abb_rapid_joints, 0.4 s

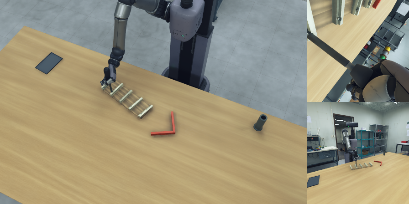R joints 140 16 -7 117 -23 46 -78, 580 -251 135, 76 -52 -40, 54 84 -7, 0, tips 12 40 100, 19 37 103, 4 31 98, -9 34 66. Torso joints 683. Base. Camera 1353 456 1552, -47 -24 -85, -44 90 -1
MoveAbsJ [140.3,16.3,-6.9,117.1,-23.4,46.2,-78.0], vmax, fine, tool0;
g_MoveTo 0.0;
Set_thumb [11.7,40.1,100.2];
Set_index [19.2,37.3,103.4];
Set_middle [4.2,31.2,97.8];
Set_ring [-9.0,33.8,65.7];
Set_torso [683.1];
Set_base [0.0,0.0,0.0];

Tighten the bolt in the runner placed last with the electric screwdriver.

MoveAbsJ [139.6,16.1,-6.8,117.1,-22.9,47.0,-78.4], vmax, fine, tool0;
Set_thumb [12.7,57.1,92.2];
Set_index [12.3,20.4,93.5];
Set_middle [3.4,28.3,96.0];
Set_ring [-8.8,34.1,55.3];
Set_base [-0.2,0.2,0.0];
